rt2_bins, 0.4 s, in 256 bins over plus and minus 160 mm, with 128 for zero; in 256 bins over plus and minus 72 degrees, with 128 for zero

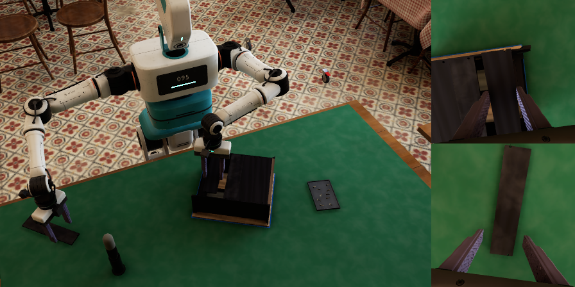R 399 -590 805, 0 0 -100, -73 68 0, 79. L 444 8 909, 3 -2 -100, -50 -86 0, 52. Base. Camera 1451 -347 2160, -66 24 -71, 36 93 -2

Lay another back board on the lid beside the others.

0 128 128 128 128 128 128 98 132 132 120 128 128 127 172 128 128 128
